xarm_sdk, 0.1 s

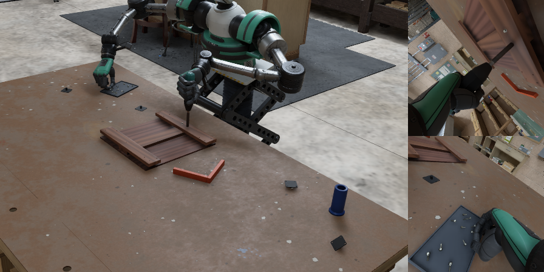R 547 -215 758, -10 20 -97, 90 43 0, 0, tips 18 40 105, 20 53 107, 7 44 70, -10 40 62, -21 39 56. L 561 357 930, 40 91 -14, -87 42 25, 0, tips 37 -65 102, 19 -35 73, 5 -33 72, -9 -28 69, -21 -27 68. Base. Camera 1719 1680 1714, -60 -65 -47, -75 65 5
right.set_servo_cartesian([546.6, -214.7, 757.7, -179.8, -13.1, 115.3])
right.set_gripper_position(0)
right.move_thumb(17.8, 39.8, 105.4)
right.move_index(19.5, 52.8, 107.2)
right.move_middle(6.6, 43.5, 69.7)
right.move_ring(-9.8, 39.9, 61.9)
right.move_little(-21.1, 39.1, 56.3)
left.set_servo_cartesian([561.5, 357.3, 930.1, 118.5, 73.4, -176.1])
left.set_gripper_position(0)
left.move_thumb(36.6, -65.4, 101.5)
left.move_index(19.2, -34.6, 72.8)
left.move_middle(5.4, -33.4, 72.2)
left.move_ring(-8.7, -28.4, 69.5)
left.move_little(-21.0, -27.5, 68.2)
base.move(0.0, 0.0, 0.0)

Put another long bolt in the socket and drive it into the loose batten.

right.set_servo_cartesian([546.1, -214.8, 754.5, -179.4, -13.2, 115.2])
right.move_thumb(18.1, 42.0, 104.0)
right.move_index(19.9, 50.0, 105.9)
right.move_middle(6.6, 43.5, 66.7)
right.move_ring(-9.8, 39.9, 59.0)
right.move_little(-20.1, 39.6, 54.9)
left.set_servo_cartesian([561.8, 355.9, 926.9, 118.5, 73.3, -176.2])
left.move_thumb(33.8, -72.0, 97.6)
left.move_index(20.7, -42.6, 52.8)
left.move_middle(5.4, -42.3, 55.2)
left.move_ring(-9.8, -41.4, 48.4)
left.move_little(-22.6, -38.6, 47.3)
